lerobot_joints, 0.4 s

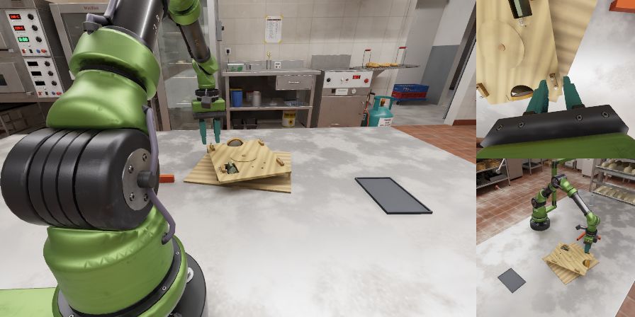R joints 7 40 2 83 -20 67 -37, 491 -53 72, 0 0 -100, -24 97 0, 31. Camera -174 -122 314, 90 -2 -43, -3 -100 -1
{"j1.pos": 7.3, "j2.pos": 39.7, "j3.pos": 1.8, "j4.pos": 83.5, "j5.pos": -19.8, "j6.pos": 66.9, "j7.pos": -37.4, "grip.pos": 33}

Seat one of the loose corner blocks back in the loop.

{"j1.pos": 8.6, "j2.pos": 40.9, "j3.pos": 3.3, "j4.pos": 83.1, "j5.pos": -20.5, "j6.pos": 65.8, "j7.pos": -43.1, "grip.pos": 24}
